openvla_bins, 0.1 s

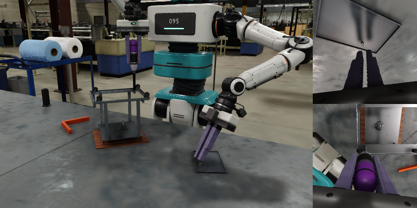R -96 -183 1127, 0 96 28, -99 5 -15, 32. L 146 174 887, -43 90 0, 52 25 -82, 8. Base. Camera 459, 0 -96 -29

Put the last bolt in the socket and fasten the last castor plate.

128 130 128 128 128 128 45 127 124 127 128 128 128 18 128 128 128
